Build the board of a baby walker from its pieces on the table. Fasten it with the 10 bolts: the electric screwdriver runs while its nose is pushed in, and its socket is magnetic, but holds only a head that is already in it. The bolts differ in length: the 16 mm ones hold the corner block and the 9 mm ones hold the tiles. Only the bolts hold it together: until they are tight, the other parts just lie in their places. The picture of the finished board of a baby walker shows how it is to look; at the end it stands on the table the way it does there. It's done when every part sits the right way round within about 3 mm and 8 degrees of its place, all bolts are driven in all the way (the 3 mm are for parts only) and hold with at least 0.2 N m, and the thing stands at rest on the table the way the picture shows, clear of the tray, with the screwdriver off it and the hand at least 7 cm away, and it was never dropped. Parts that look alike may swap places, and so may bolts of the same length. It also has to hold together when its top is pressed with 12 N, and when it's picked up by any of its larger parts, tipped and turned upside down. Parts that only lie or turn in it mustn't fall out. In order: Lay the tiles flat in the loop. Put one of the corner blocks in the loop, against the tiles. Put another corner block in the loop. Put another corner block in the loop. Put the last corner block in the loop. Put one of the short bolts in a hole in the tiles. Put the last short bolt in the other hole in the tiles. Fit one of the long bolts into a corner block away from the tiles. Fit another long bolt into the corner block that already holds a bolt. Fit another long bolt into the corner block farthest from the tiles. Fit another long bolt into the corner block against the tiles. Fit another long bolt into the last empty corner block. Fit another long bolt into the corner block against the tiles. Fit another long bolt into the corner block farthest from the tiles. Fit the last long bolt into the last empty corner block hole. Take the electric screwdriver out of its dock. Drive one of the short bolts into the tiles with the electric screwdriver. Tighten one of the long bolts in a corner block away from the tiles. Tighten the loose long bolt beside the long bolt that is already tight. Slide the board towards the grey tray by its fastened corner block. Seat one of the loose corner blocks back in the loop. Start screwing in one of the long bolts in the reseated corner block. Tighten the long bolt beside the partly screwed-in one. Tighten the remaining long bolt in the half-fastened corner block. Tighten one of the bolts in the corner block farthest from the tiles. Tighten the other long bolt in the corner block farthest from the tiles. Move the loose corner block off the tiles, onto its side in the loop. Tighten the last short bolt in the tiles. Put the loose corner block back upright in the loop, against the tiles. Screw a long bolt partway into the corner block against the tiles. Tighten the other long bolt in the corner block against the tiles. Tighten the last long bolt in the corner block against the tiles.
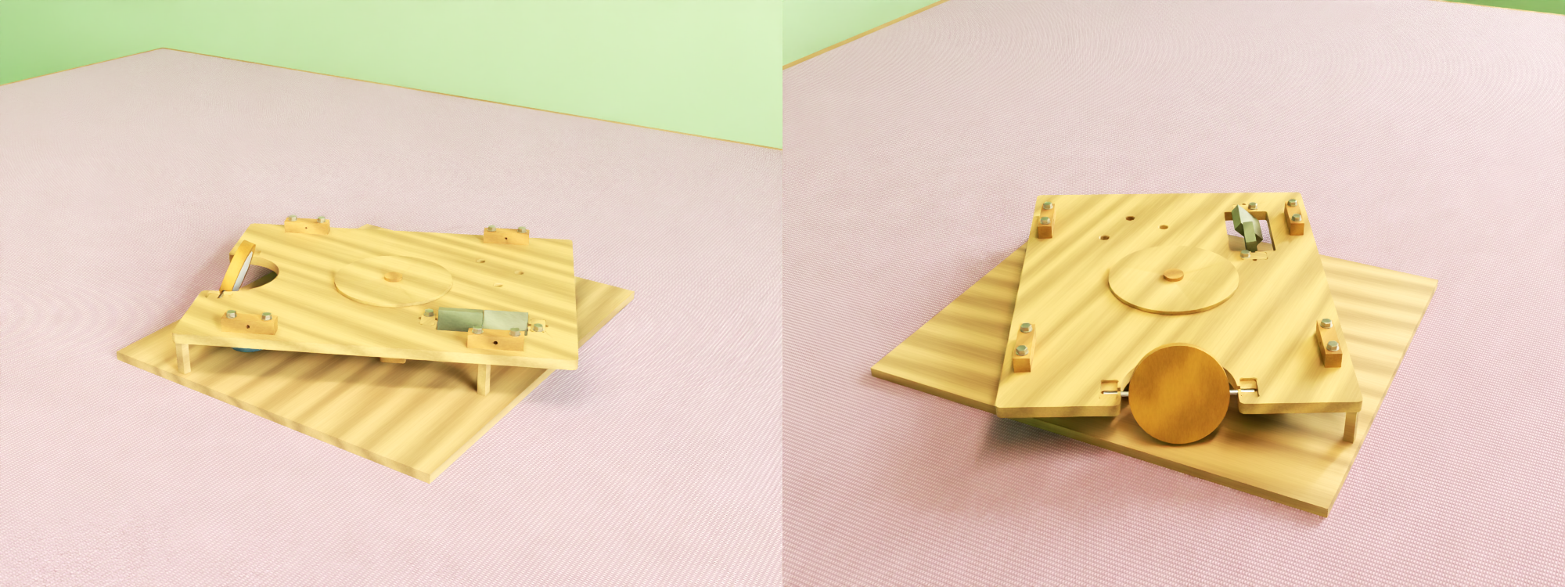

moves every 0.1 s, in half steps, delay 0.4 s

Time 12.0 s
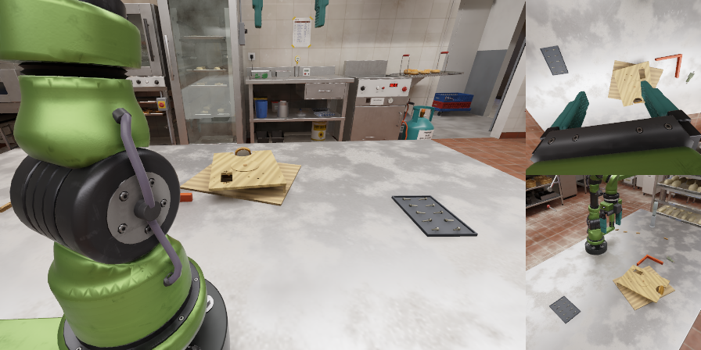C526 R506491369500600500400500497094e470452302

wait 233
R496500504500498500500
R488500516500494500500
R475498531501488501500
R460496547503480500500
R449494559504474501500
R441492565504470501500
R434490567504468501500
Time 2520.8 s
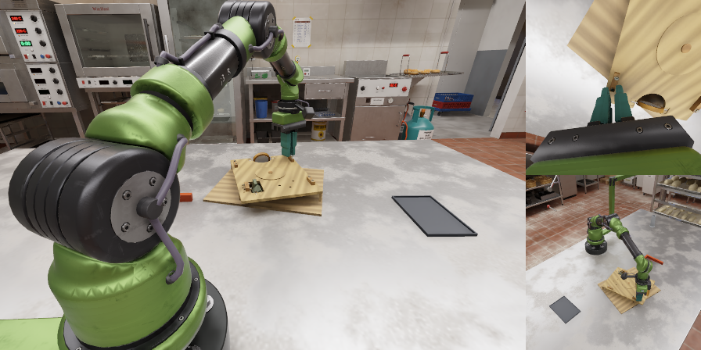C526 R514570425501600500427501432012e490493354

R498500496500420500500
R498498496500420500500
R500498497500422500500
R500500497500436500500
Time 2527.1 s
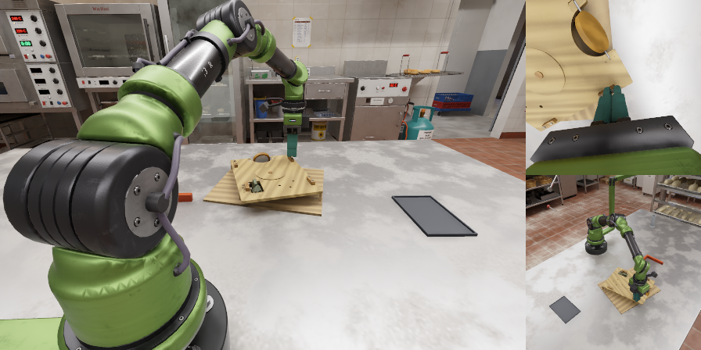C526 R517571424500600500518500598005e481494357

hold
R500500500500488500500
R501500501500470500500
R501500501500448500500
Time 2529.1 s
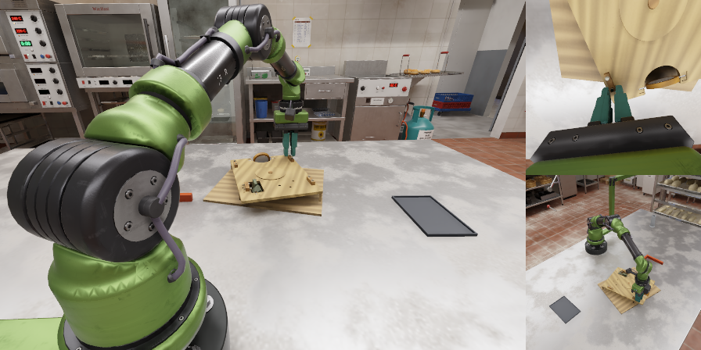C526 R515571426500600500401500487011e488494355

R497500497500420500500
R498500496500420500500
R498500496500420500500
R498500496500420500500
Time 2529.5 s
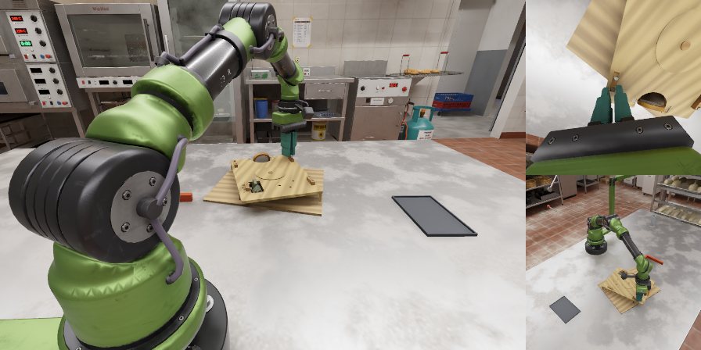C526 R514571425501600500425500434011e490494354

R498500496500420500500
R501500496500420500500
R501500496500422500500
R500500497500434500500
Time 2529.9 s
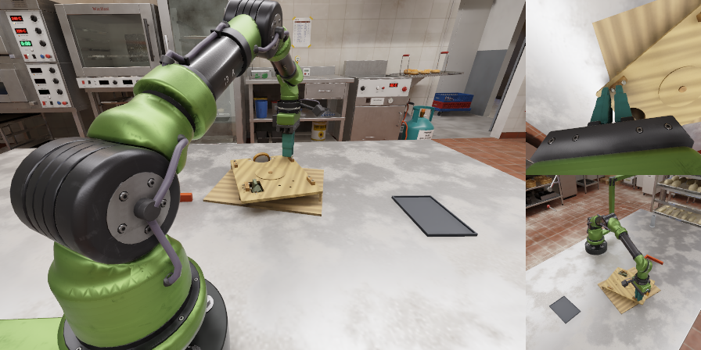C526 R513571425500600500475500403011e492493352

R501500499499450499500
R500500500499470499500
R500500500
hold
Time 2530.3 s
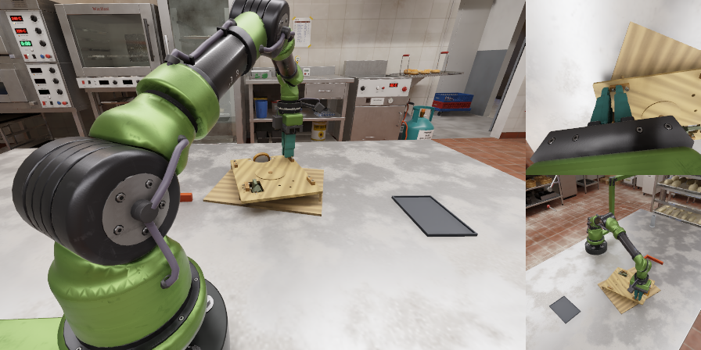C526 R513571424500600500532500405011e494492351

hold
hold
hold
hold
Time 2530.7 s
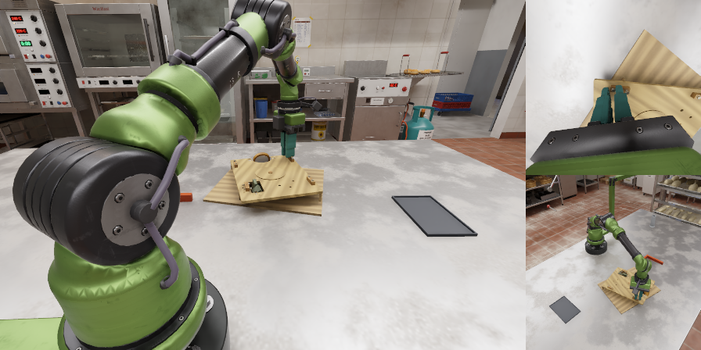C526 R514571423501600500548499413011e495493351

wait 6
R500500500500500500497
R500500500500500500508
hold
hold
R500500500501500501497
R499500501501500501497
R500500500500500500500
hold
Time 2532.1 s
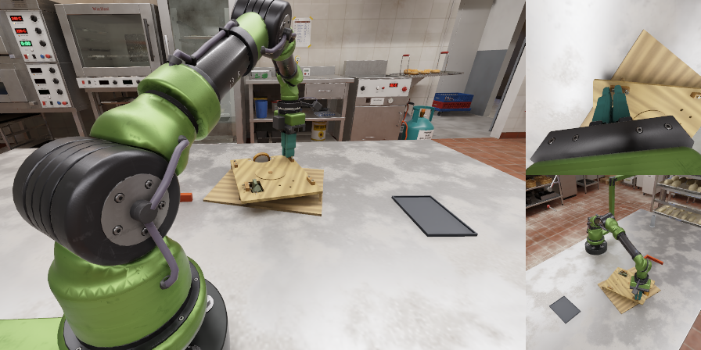C526 R514571423501600500548499412006e495492351

R500500500500502500500
R499500501500514500500
R499500501500532500500
R500500503500552500500
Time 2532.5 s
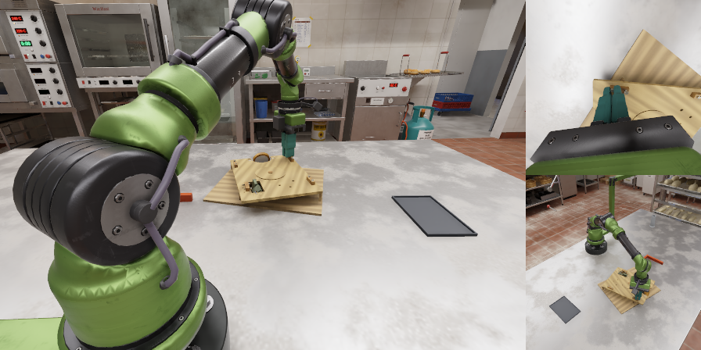C526 R514571423501600500548500412005e495492351

R499500504500570500500
R500500506501578501500
R500500506501580501500
R500500506500580500500
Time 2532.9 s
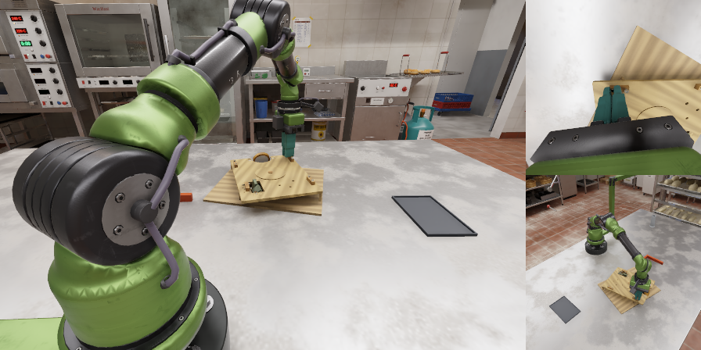C526 R514571424501600500533500406005e494492351

R502500504501580499500
R502500504501580499500
R502502504500580500500
R504502504500580500500
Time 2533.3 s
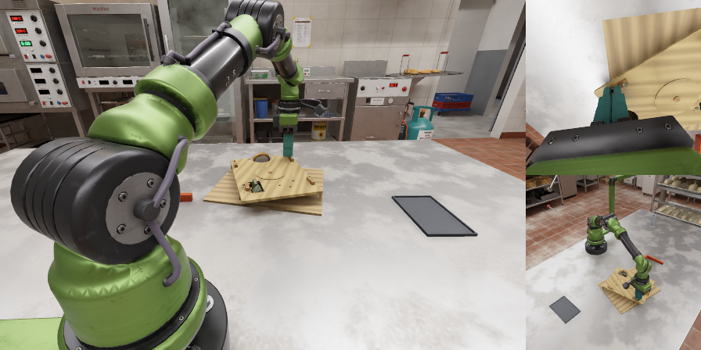C526 R514571424500600500477500403005e492493352

R504502504501580501500
R504500504503580500500
R504500504501578499500
R504500501501578499500
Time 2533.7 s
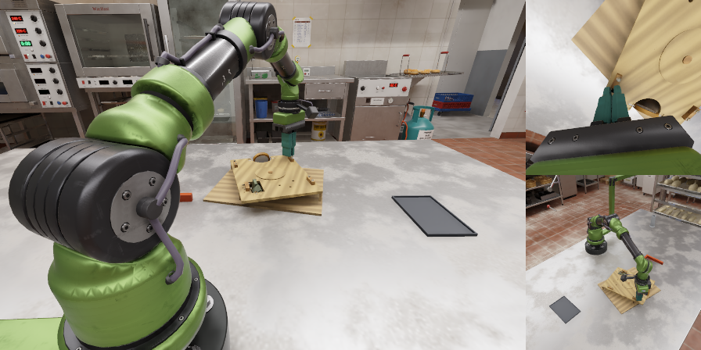C526 R514571425500600499427500432005e490494354

R504500501503580500500
R504500501501580501500
R503500500500580500500
R504500498500580500500
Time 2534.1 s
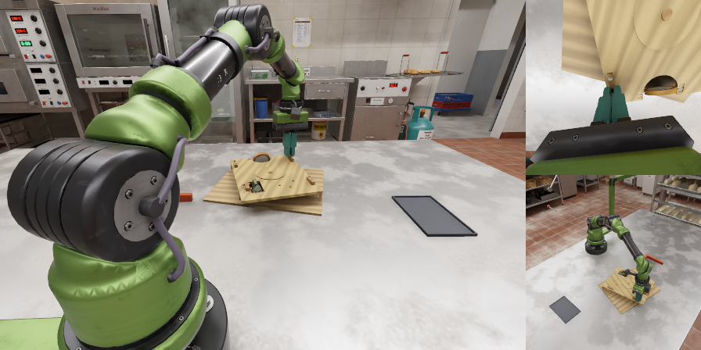C526 R515571425500600499401500484005e488494355

R504500498501580499500
R504502498500580500500
R503502497500580500500
R504502496500580500500
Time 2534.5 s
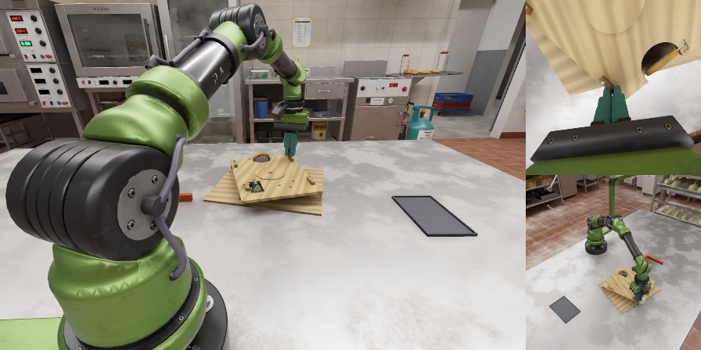C526 R516571425500600500409500542005e486495356

R504502496501580499500
R504502496501580499500
R503502497500578500500
R503502497500566500500
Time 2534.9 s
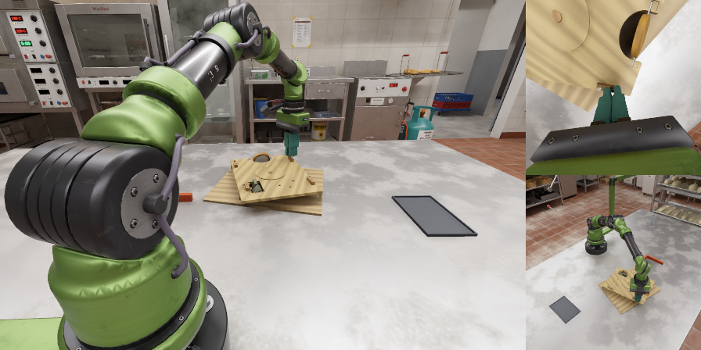C526 R516571425500600500448500585005e484495356

R501502499501548499514
R501502499501526499506
R501502499500510500500
hold
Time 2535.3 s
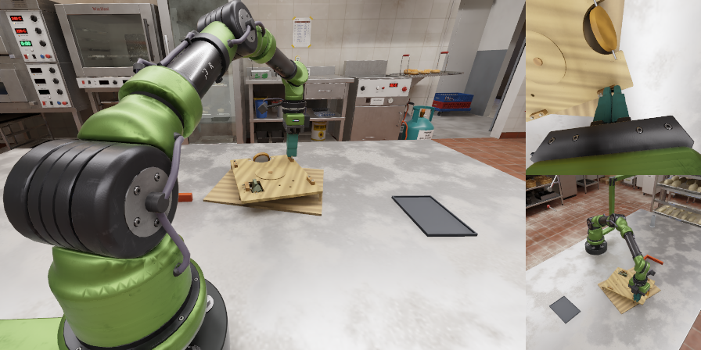C526 R516571424500600500503500600005e482494357

hold
hold
R499498501499498499500
R500498503499484499500
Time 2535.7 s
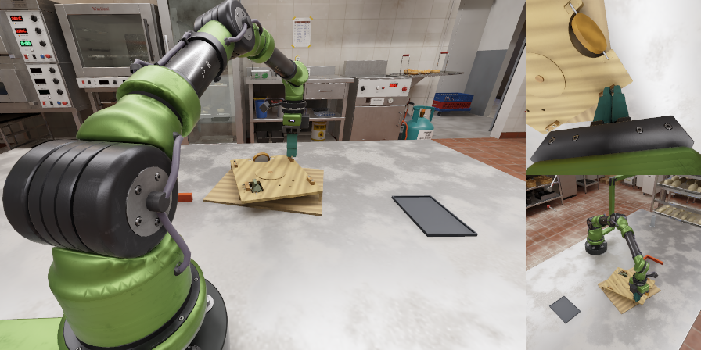C526 R517571424500600500520500598011e480494357

R500498503500468500500
R500500503500446500500
R500500503500430500500
R500500503500422500500
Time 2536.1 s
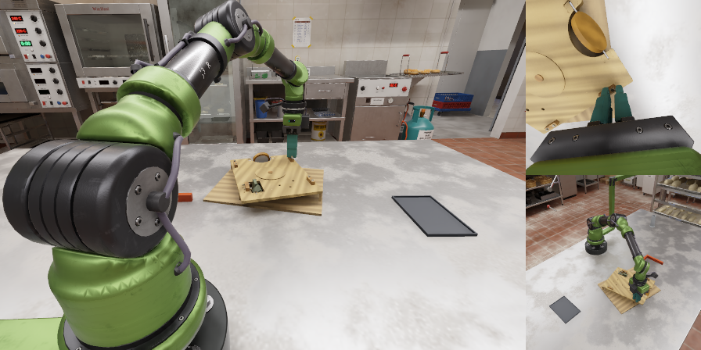C526 R517571424501600500518500598011e481494357

R500498503500420500500
R499498504500420500500
R499500504500420500500
R497502503500420500500
